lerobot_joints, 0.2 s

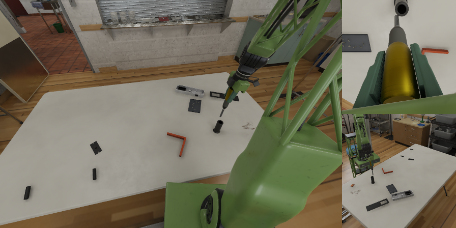R joints 14 14 130 12 39 62, 560 -92 279, 0 14 -99, -100 -8 -1, 35. Torso joints 587. Base. Head 2 48. Camera 18 197 747, 67 2 -74, 3 -100 0
{"j1.pos": 13.8, "j2.pos": 13.9, "j3.pos": 130.4, "j4.pos": 11.7, "j5.pos": 38.6, "j6.pos": 61.7, "grip.pos": 33, "t1.pos": 586.9, "forward.pos": 0.0, "left.pos": 0.0, "turn_left.pos": 0.0, "pan.pos": 1.9, "tilt.pos": 47.9}

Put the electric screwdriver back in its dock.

{"j1.pos": 15.3, "j2.pos": 13.0, "j3.pos": 131.2, "j4.pos": 12.2, "j5.pos": 39.1, "j6.pos": 62.9, "grip.pos": 1, "t1.pos": 586.9, "forward.pos": -0.1, "left.pos": -0.1, "turn_left.pos": 0.0, "pan.pos": 2.0, "tilt.pos": 47.9}
